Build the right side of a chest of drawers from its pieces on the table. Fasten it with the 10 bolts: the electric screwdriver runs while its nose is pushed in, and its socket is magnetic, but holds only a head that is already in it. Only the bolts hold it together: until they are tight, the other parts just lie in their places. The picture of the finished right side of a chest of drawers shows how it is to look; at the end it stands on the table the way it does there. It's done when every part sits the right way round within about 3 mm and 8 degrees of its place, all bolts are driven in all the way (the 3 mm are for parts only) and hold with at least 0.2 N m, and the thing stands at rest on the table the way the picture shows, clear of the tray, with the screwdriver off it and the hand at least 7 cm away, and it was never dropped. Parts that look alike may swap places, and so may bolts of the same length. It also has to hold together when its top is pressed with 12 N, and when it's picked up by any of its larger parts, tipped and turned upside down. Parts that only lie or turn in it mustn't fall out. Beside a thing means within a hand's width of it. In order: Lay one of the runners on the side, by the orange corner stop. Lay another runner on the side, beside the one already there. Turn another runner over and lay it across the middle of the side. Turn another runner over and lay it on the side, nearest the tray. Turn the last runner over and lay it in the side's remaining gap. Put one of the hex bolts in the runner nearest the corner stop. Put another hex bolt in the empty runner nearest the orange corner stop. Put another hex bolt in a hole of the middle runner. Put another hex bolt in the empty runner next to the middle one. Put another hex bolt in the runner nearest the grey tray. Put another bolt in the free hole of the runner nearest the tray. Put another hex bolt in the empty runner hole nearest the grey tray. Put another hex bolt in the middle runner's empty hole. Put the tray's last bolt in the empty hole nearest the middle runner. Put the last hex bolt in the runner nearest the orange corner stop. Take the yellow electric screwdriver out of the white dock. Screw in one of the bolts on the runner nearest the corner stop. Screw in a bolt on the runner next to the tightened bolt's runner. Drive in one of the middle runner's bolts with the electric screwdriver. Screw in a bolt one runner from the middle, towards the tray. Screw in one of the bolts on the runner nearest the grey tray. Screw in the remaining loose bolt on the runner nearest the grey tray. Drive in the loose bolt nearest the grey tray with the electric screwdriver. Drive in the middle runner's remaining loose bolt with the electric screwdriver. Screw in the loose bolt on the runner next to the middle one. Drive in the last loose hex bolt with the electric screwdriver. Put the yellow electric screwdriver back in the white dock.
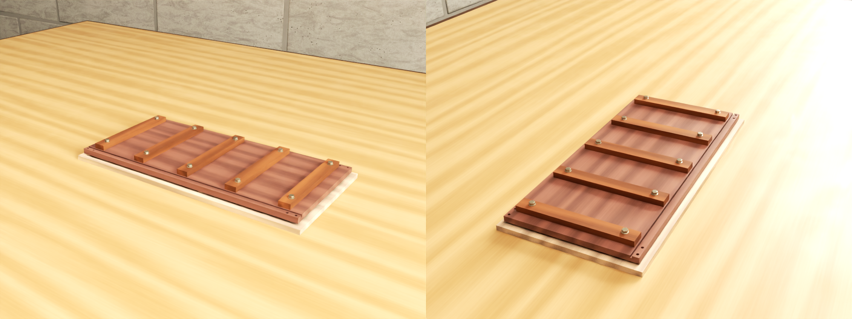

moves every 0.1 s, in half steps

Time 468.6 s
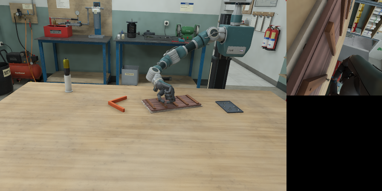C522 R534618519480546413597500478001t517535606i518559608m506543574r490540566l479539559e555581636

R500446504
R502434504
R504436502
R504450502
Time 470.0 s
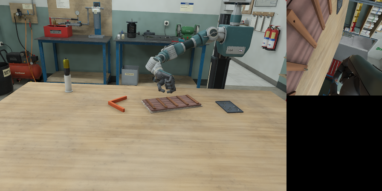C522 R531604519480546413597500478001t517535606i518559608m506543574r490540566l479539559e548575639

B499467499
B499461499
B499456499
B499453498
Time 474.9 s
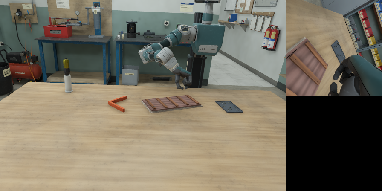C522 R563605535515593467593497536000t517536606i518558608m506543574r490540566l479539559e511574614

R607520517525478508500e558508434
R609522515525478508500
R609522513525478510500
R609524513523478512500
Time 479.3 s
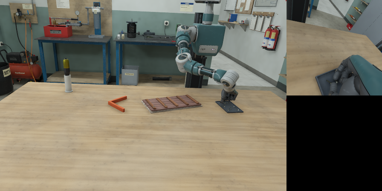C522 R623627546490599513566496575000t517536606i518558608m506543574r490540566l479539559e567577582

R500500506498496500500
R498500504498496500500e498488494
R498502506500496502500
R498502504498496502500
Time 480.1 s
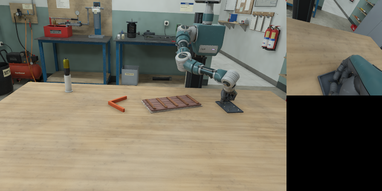C522 R623628546489599511561498579000t517536606i518558608m506543574r490540566l479539559e566575582

R500504504
R500506502498498502500
R500508502500498500500
R500510502
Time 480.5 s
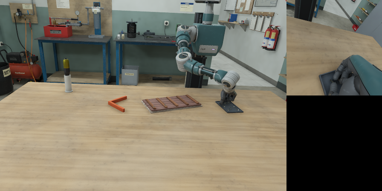C522 R622629547488599511560498580000t517536606i518558608m506543574r490540566l479539559e566575582

R502510504
R502508502
R502498502
hold
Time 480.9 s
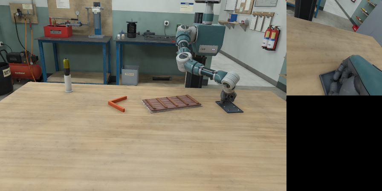C522 R622630547488599511560498580000t517536606i518558608m506543574r490540566l479539559e567576582

Ri500501500
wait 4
R502500502
Rt500502500i500497500
Rt500504500i500495500
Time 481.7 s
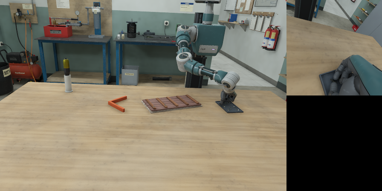C522 R622630546488599511560498580000t517537606i518557608m506543574r490540566l479539559e567576582

hold
Rt500503500i501495500
Rt500500499i500499499
Rt500501499i500498499m500500498r500501498l500500498
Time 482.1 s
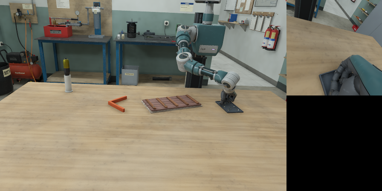C522 R623630546488599511560498580000t517540606i519553608m506543574r490540566l479539559e567576582

Ri500498499m500500497r500500497
Rm500500497l501500497
Rm500500497r500500497
Rm500500497l500501498
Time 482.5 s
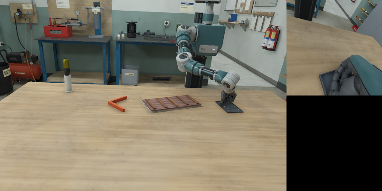C522 R623630546488599511560498580000t517540606i519553608m506543570r490540562l479539556e567576582

hold
Rr500501499l500501499
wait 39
Rt501502499
hold
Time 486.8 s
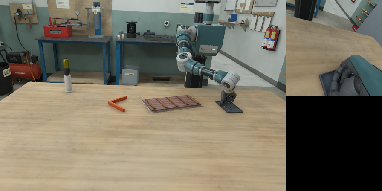C522 R623630546488599511560498580000t517540606i519553608m506543569r490541561l479540555e567576582

hold
hold
hold
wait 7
Rt500501500
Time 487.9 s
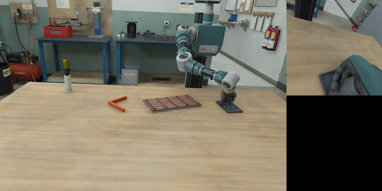C522 R623630546488599511560498580000t518540606i519553608m506543569r490541561l479540555e567576582

hold
R500496504498500500500
R494480502496504498500m500500501r499500501l500499501
R482460497494508494500
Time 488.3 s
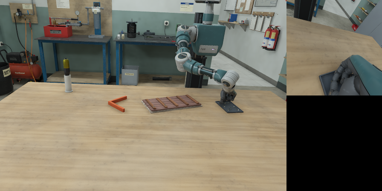C522 R622627546489599509561499579000t518539606i519553608m506543569r490541561l479540556e565576582

R457446491487520485500m500500502r500500502
R433444484478532477500l500500501
R415452482472542472500
R412460480468544472500t499500500m500500501
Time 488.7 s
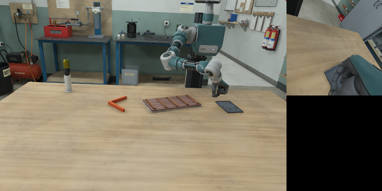C522 R608617542506600494578499563000t518540606i519553608m506543570r490541563l479540557e544576588

R412472480466544476500e377508576
R414478480464544478500i500499500
R412484480463544480500l500500501
R413488482459544485500t500501500
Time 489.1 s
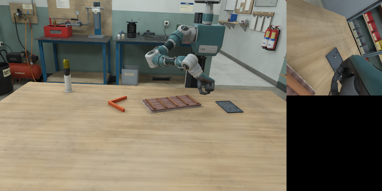C522 R591613537514593466593499537000t517539606i519552608m506543571r490541563l479540557e521578605

R415492482459544489500i500499499r500499501
R419494483457544491500
R419498481457544493500
R419502481458544497500
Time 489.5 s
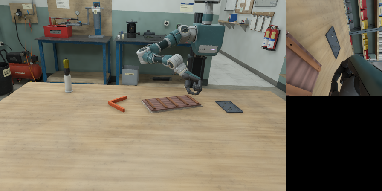C522 R576611532506581441599500510000t517540606i519552608m506543571r490540564l478540558e506577624

R418508479456544501500
R418512479456544505500m500500501
R425520481458542507500
R431526481460540509500
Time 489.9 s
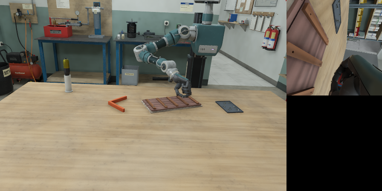C522 R556613526481558420597500477000t517540606i519552608m507543572r490540564l479540558e500576637

R445534488468532508500
R461538493480522507500
R480528497490512505500
R494514498
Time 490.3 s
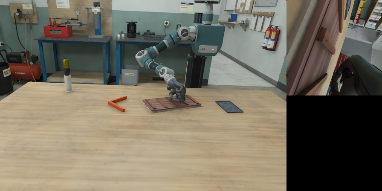C522 R549619524468546417593500464000t517540606i519552608m507543572r490540564l479540558e504587644

hold
hold
hold
Rt501501499
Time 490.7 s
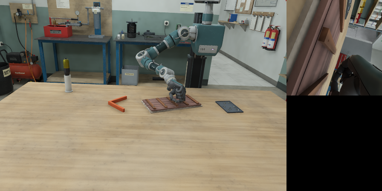C522 R549619524468546417593500464000t517540606i519552608m507543572r490540564l479540558e505588645

hold
hold
Rt500501500
hold
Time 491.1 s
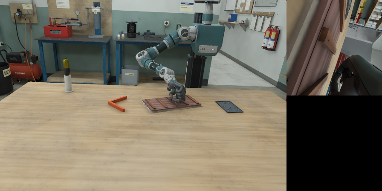C522 R549619524468546417593500464000t518540606i519552608m507543572r490540564l479540558e505588645

hold
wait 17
Ri500499500
hold
hold
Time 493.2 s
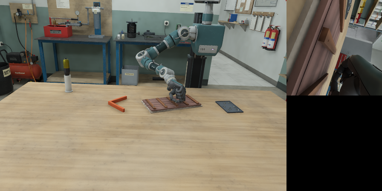C522 R549619524468546417593500464000t517540606i519553608m507543572r490540564l479540558e505588644

Rt500501499
hold
hold
hold
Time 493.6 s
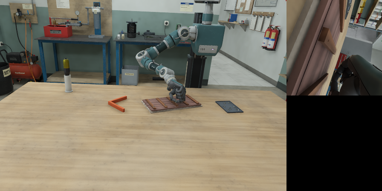C522 R549619524468546417593500464000t517540606i519552608m507543572r490540564l479540558e505588644

hold
hold
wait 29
Ri500499499
hold
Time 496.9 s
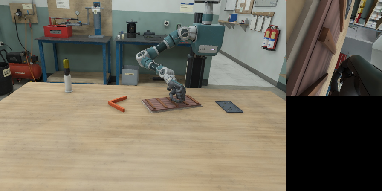C522 R549619524468546417593500464000t517540606i519552608m507543572r490540564l479540558e505588644

hold
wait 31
R502500502
R504504502
R504508502
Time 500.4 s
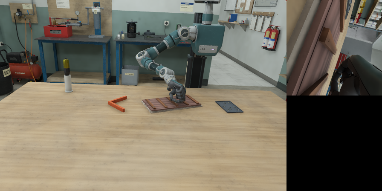C522 R549620524468546417593500464000t517540606i519553608m507543572r490540564l479540558e505588644

R506510504
R504510504
R504506504
R502504502
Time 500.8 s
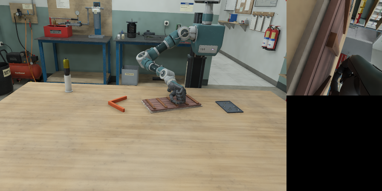C522 R549622525468546417593500464000t517540606i519553608m507543572r490540564l479540558e506589645

hold
hold
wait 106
R502500502
R502502504
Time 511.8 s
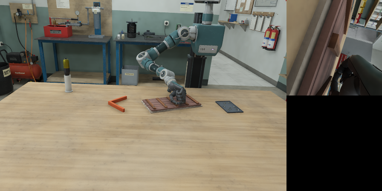C522 R549622525468546417593500464000t517540606i519553608m507543572r490540564l479540558e506590645

hold
hold
hold
hold
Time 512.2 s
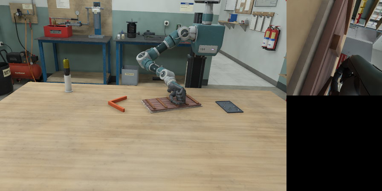C522 R549623525468546417593500464000t517540606i519552608m507543572r490540564l478540558e506590645

hold
hold
hold
hold
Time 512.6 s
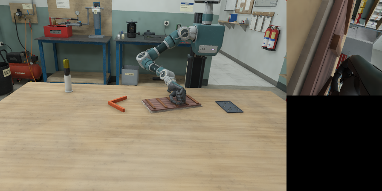C522 R550623525468546417593500464000t517540606i519552608m507543572r490540564l478540558e506590645

hold
hold
hold
hold
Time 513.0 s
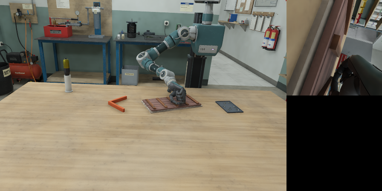C522 R550623525468546417593500464000t517540606i519552608m506543572r490540564l479540558e506590645

hold
hold
hold
hold
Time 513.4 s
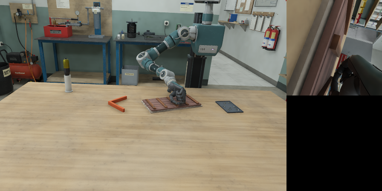C522 R549622525468546417593500464000t517540606i519552608m506543572r490540564l479540558e506590645

hold
hold
hold
hold
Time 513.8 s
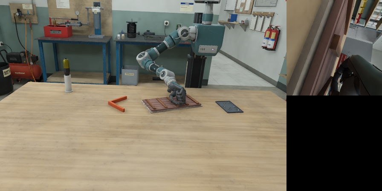C522 R549623525468546417593500464000t517540606i519552608m506543572r490540564l479540558e506590645

hold
hold
hold
hold
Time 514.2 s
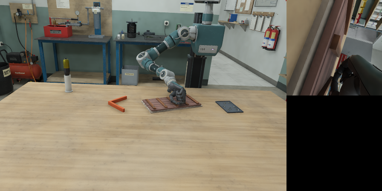C522 R549623525468546417593500464000t517540606i519552608m506543572r490540564l479540558e506590645

hold
hold
hold
hold
hold
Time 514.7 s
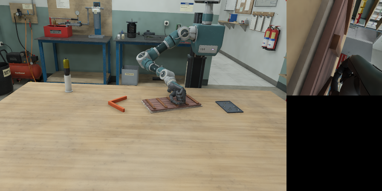C522 R549623525468546417593500464000t517540606i519552608m506543572r490540564l479540558e506590645

hold
hold
hold
hold
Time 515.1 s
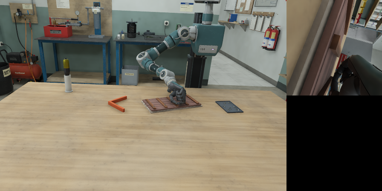C522 R549623525468546417593500464000t517540606i519552608m506543572r490540564l479540558e506590645

hold
hold
hold
hold
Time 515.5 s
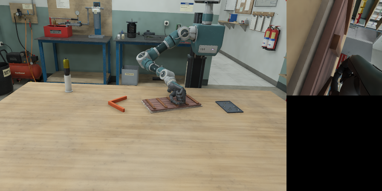C522 R549623525468546417593500464000t517540606i519552608m507543572r490540564l478540558e506590645

hold
hold
hold
hold
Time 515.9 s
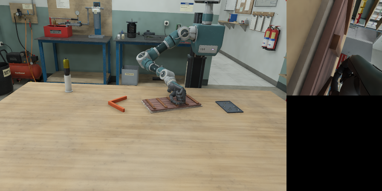C522 R549622525468546417593500464000t517540606i519552608m507543572r490540564l478540558e506590645

hold
hold
hold
hold
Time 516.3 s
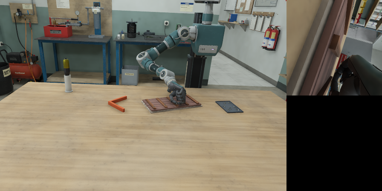C522 R549622525468546417593500464000t517540606i519552608m507543572r490540564l478540558e506590645

hold
hold
hold
hold
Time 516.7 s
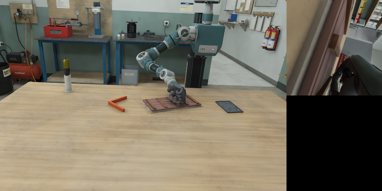C522 R549622525468546417593500464000t517539606i519552608m507543572r490540564l478540558e506590645

hold
hold
hold
hold
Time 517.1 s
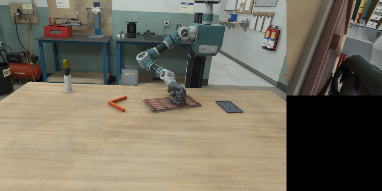C522 R550623525468546417593500464000t517540606i519552608m507543572r490540564l478540558e506590645

hold
hold
hold
hold
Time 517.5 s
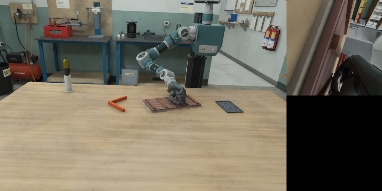C522 R550623525468546417593500464000t517540606i519552607m507543572r490540564l478540558e506590645

hold
hold
hold
hold
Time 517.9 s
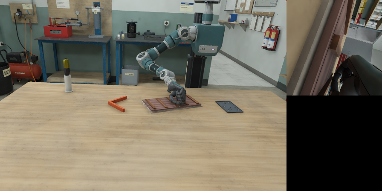C522 R550623525468546417593500464000t517540606i519552607m507543572r490540564l478540558e506590645

hold
hold
hold
hold
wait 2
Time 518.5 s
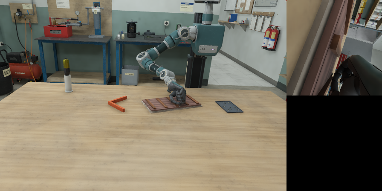C522 R549622525468546417593500464000t517540606i519552608m507543572r490540564l478540558e506590645

hold
hold
hold
hold
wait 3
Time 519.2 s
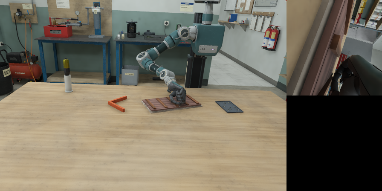C522 R549623525468546417593500464000t517540606i519552607m507543572r490540564l479540558e506590645

hold
hold
hold
hold
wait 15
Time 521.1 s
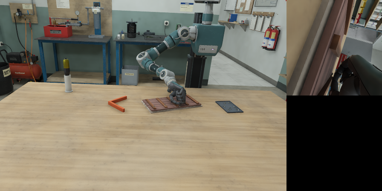C522 R549623525468546417593500464000t517540606i519552607m507543572r490540564l479540558e506590645

hold
hold
hold
hold
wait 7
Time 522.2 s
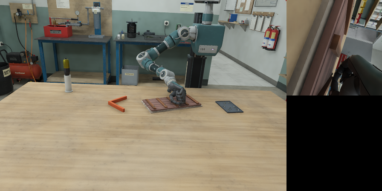C522 R549623525468546417593500464000t517540606i519552607m506543572r490540564l479540558e506590645

hold
hold
hold
hold
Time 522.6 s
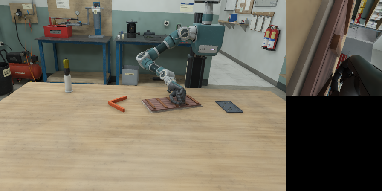C522 R549623525468546417593500464000t517540606i519552607m507543572r490540564l479540558e506590645

hold
hold
hold
hold
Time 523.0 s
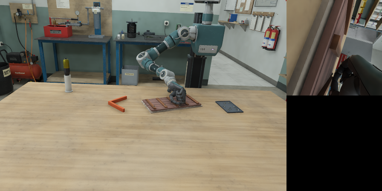C522 R549623525468546417593500464000t517540606i519552607m506543572r490540564l479540558e506590645

hold
hold
hold
hold
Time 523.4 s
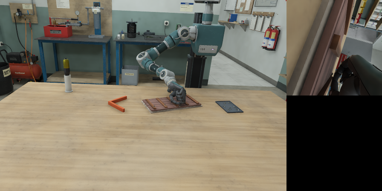C522 R549623525468546417593500464000t517540606i519552607m506543572r490540564l479540558e506590645

hold
hold
hold
hold
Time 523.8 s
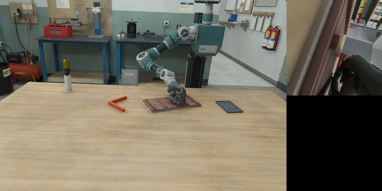C522 R549623525468546417593500464000t517540606i519552607m506543572r490540564l479540558e506590645

hold
hold
hold
hold
hold
